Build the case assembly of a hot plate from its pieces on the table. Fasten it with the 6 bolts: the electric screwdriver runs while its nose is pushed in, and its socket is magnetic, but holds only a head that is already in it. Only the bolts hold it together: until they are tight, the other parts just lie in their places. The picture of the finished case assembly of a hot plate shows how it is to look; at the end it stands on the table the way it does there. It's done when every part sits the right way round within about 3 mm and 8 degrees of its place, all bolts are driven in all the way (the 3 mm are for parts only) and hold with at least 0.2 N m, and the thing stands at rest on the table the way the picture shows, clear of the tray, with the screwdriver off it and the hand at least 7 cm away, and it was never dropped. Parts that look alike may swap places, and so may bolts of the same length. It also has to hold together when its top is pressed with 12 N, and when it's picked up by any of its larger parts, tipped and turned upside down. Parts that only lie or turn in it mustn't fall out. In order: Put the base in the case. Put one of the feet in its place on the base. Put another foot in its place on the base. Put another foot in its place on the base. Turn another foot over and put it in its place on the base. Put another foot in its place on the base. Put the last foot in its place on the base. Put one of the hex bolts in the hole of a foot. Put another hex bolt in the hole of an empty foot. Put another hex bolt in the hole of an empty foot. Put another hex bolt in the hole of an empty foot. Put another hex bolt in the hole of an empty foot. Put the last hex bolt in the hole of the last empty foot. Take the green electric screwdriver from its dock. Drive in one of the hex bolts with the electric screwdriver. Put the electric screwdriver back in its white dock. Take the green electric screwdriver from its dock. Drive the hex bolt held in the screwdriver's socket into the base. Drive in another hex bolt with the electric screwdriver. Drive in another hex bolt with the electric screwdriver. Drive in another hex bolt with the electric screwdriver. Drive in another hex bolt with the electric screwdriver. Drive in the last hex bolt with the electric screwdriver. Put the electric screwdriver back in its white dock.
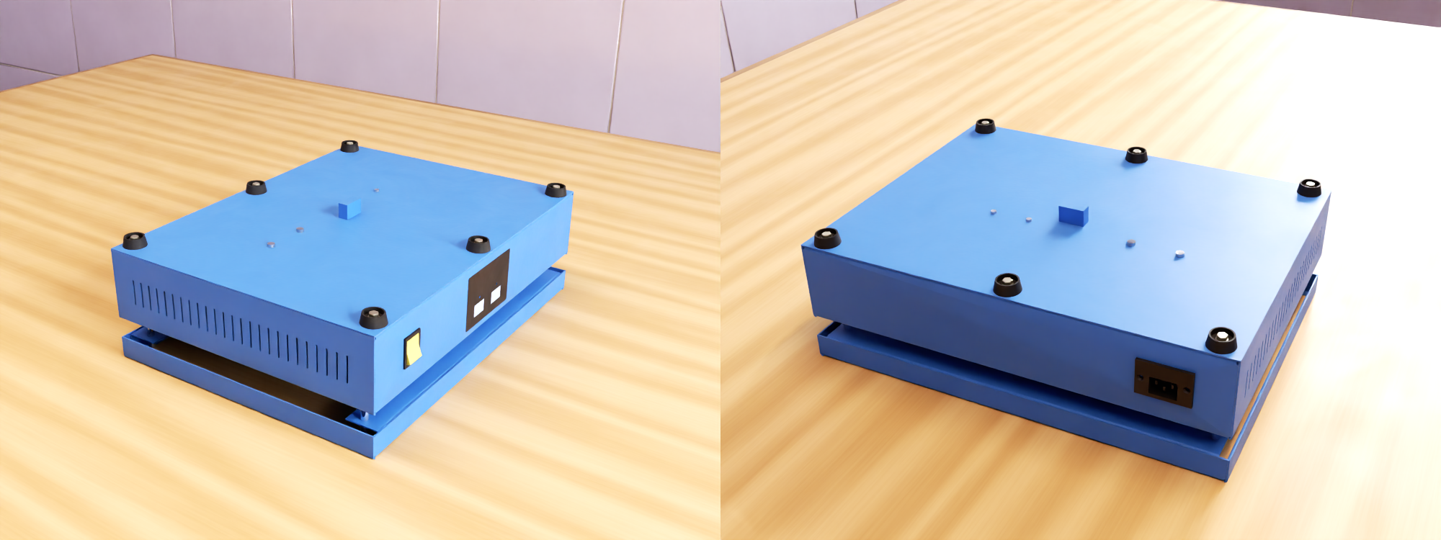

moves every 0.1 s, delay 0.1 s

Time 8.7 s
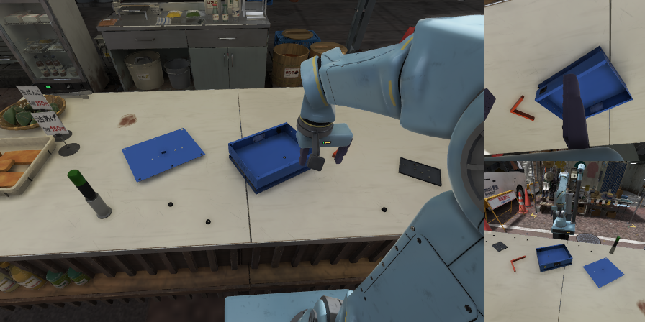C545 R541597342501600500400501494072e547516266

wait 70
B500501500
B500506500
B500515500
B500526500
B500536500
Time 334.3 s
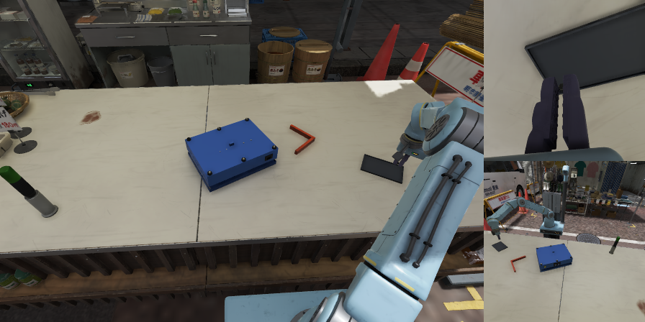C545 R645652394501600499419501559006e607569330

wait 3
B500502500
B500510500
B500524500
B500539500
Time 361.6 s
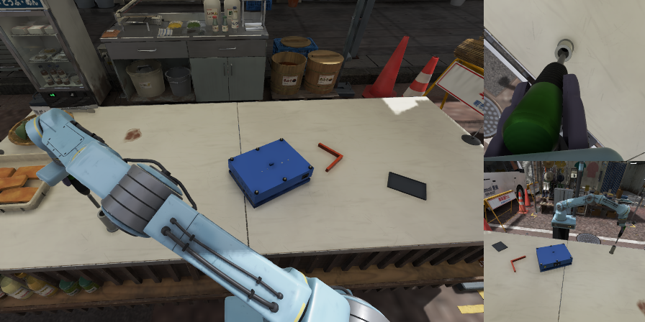C545 R384630362470594516544499590031e465578304

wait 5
R503499501
R509499504
R519499511
R530499518
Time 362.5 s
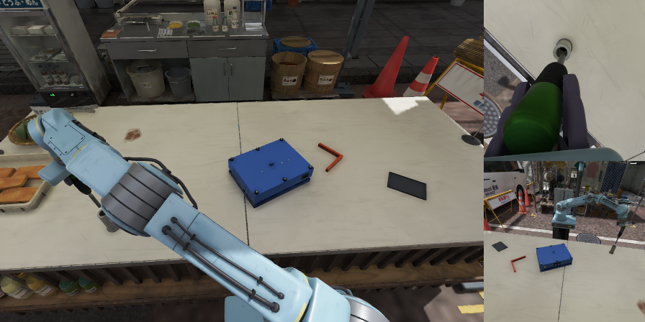C545 R387630363470594516544499590031e467574304

R538501522
R542502523
R544501523
R545500523
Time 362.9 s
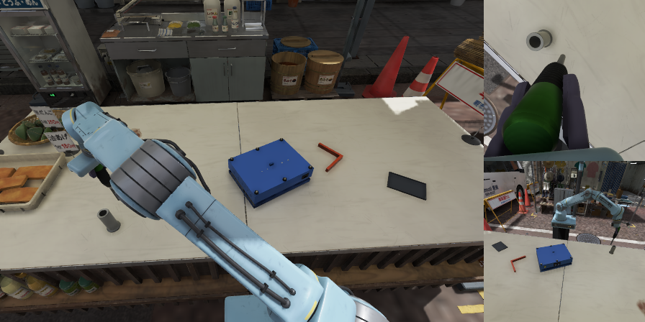C545 R403631372470594516544499590031e476563308

R544499523
R544499524
R544499525
R544499526
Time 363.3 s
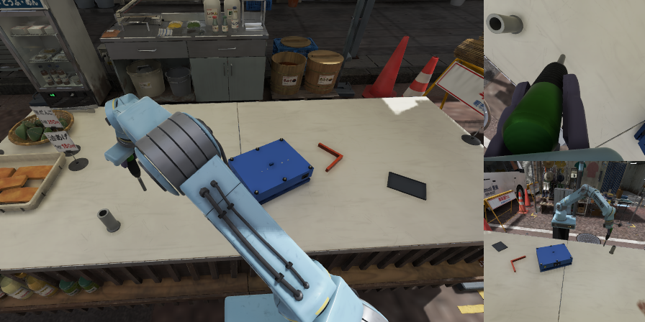C545 R423631383470594516544499590031e486556313

R543499527
R542498527
R544497527
R544498526
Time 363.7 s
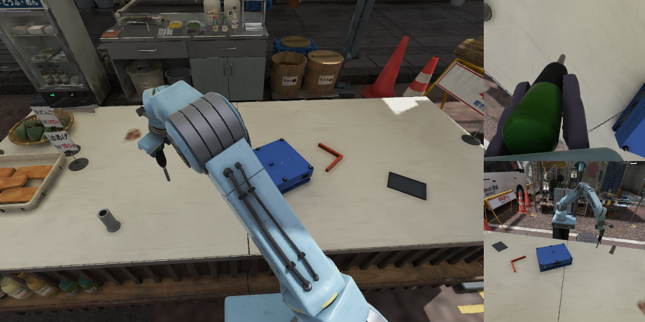C545 R442630394470594516544499590031e496554320

R543500525
R543502524
R544502525
R543500525
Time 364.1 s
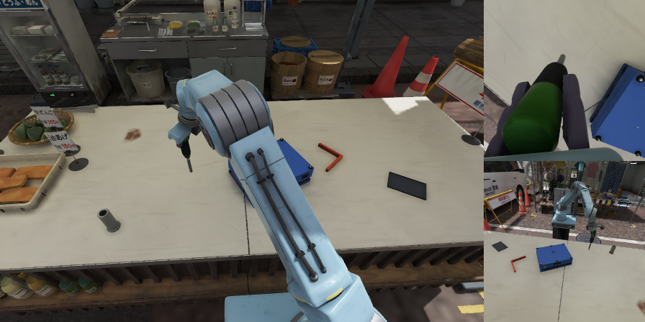C545 R461631405470594515544499590031e505553327

R544500525
R544500524
R545500525
R544500524
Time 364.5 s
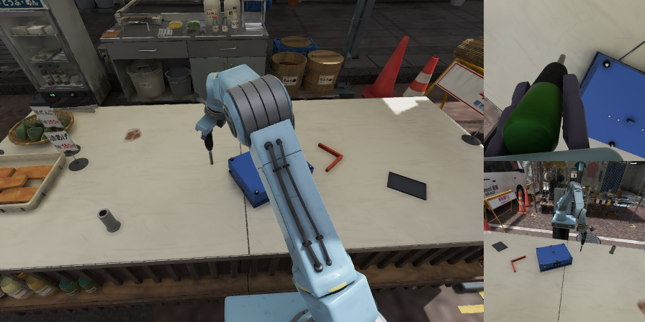C545 R480631416470594515544499590031e515555335

R540501523
R531504519
R520507513
R511506506
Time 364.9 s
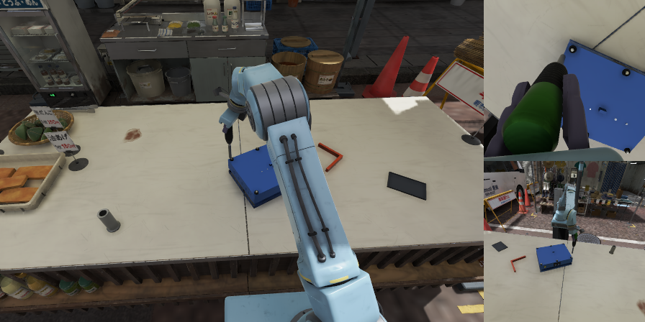C545 R495633425470594515544500590031e522559341

R504504502
hold
R500500500
hold
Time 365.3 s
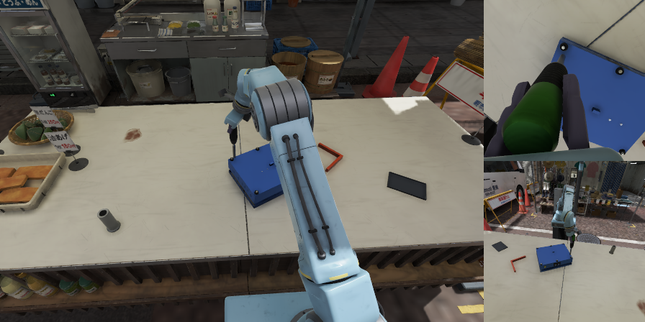C545 R497635426470594515544499590031e523560342

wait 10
R498499501
R496500502
R494502503
R494502504
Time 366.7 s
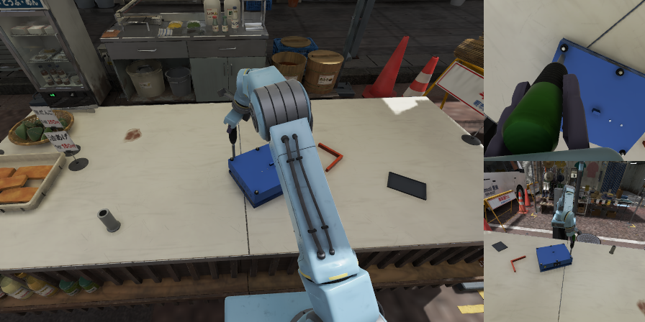C545 R496635427470594515544500590031e522561342

R495503504
R497504503
R498503501
hold
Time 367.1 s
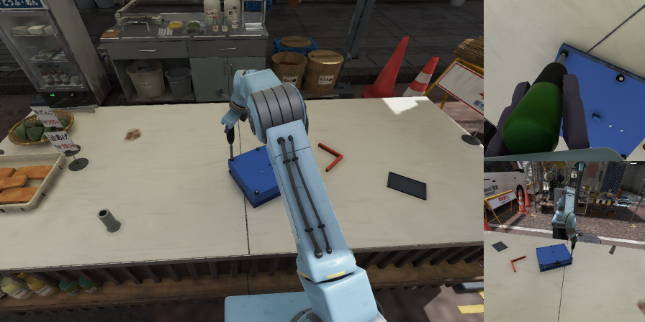C545 R494637428470594515544499590031e521564343

R500499500
hold
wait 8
R500500500
R500502500
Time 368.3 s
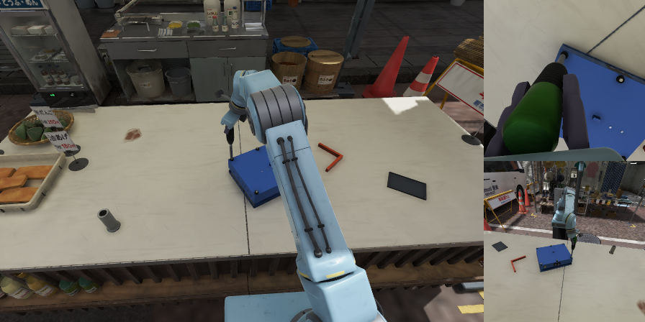C545 R494637428470594515544499590031e521564344

R500504500
R500505499e503506501
R500505499
R500499500e499499500
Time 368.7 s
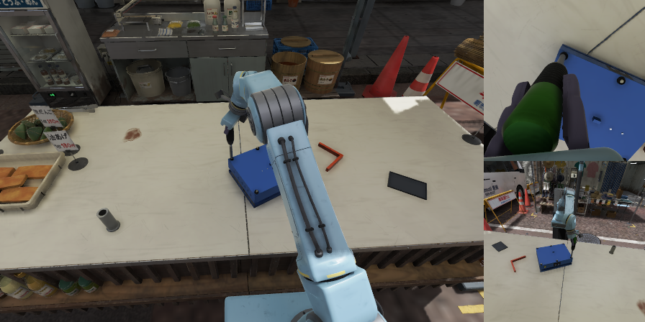C545 R494637428470594515544499590031e522564344

hold
hold
hold
hold
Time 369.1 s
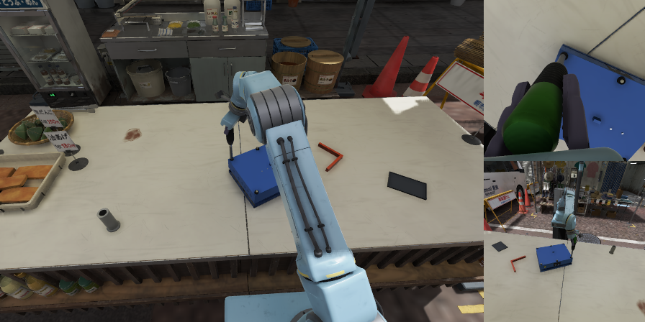C545 R494638428470594515544499590031e521564344

hold
hold
hold
hold
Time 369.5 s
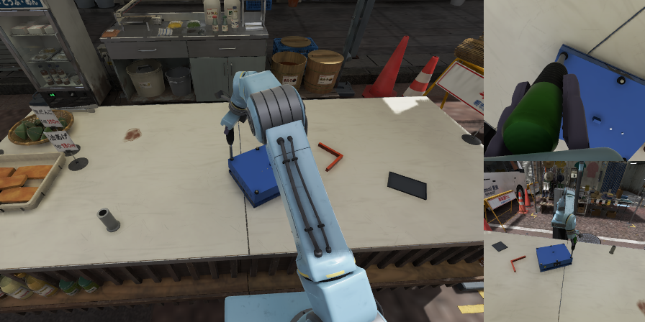C545 R494638428470594515544499590031e521564344

hold
hold
hold
R501499500500503500500
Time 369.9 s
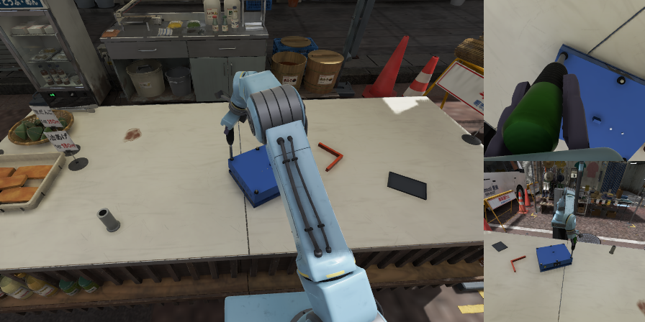C545 R494638428470594515544499590031e521564344

R502500500500510500500
R502500499500516500500
R502500499500518500500
R502501499500518500500
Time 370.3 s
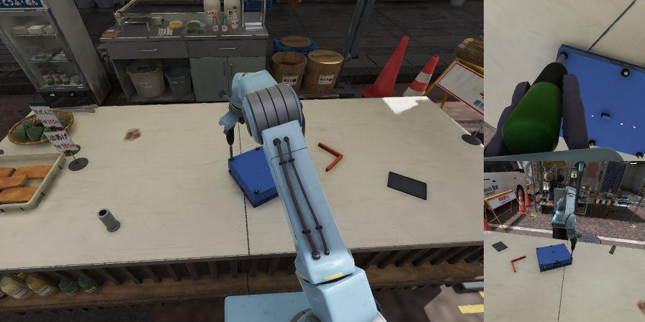C545 R495638428474594521561499579031e518562341

R502501498500519500500
R502501498500519500500
R502500498500518500500
R502500498500518500500
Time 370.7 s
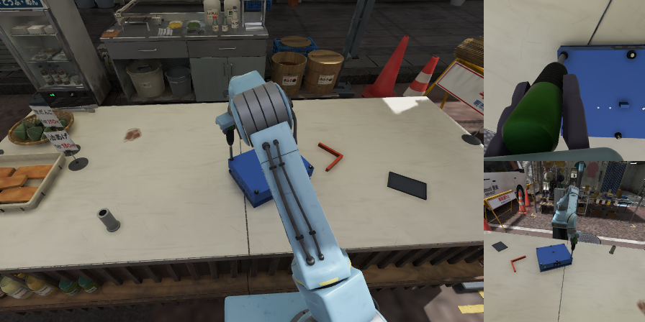C545 R496638427481594528581499559031e513560338

R502500498500518500500
R502500498499519500500
R502501498499519500500
R502500497499518500500
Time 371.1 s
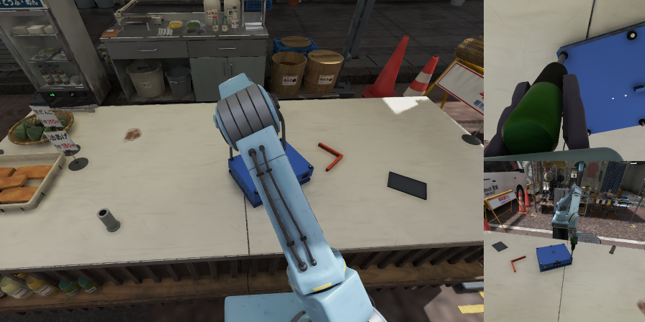C545 R496638427489594532594499534031e506561334

R501501497500518499500
R501501497499518499500
R501501497499518500500
R502500497499515500500
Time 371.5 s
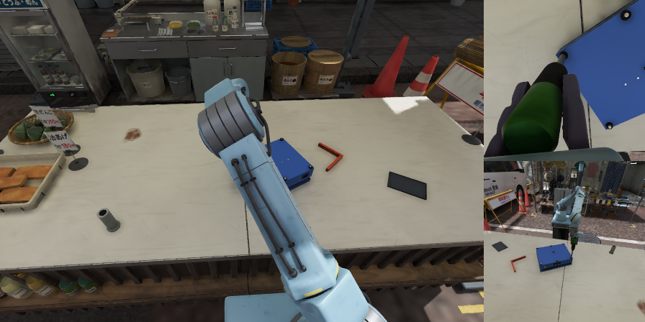C545 R497638426498594534600499507031e499563331

R501500498500508500500
R500500499
hold
R500500500499500499500
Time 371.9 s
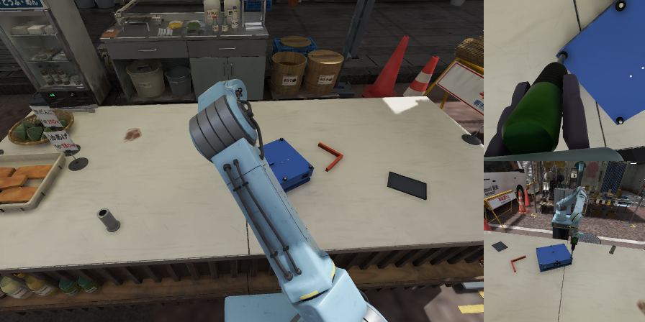C545 R497638425501594535600499500031e497563331

hold
hold
Re495504500
hold
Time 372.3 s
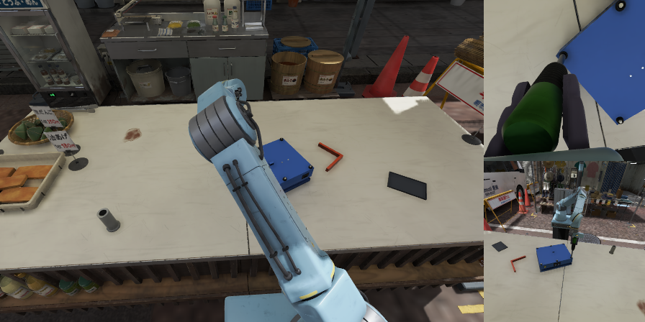C545 R497638425501594534600499500031e496564331

hold
hold
hold
hold
hold
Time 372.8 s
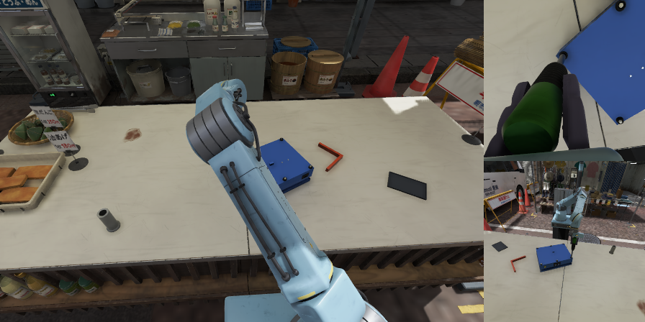C545 R497638425501594534600499500031e496565330

hold
R502499501
hold
hold
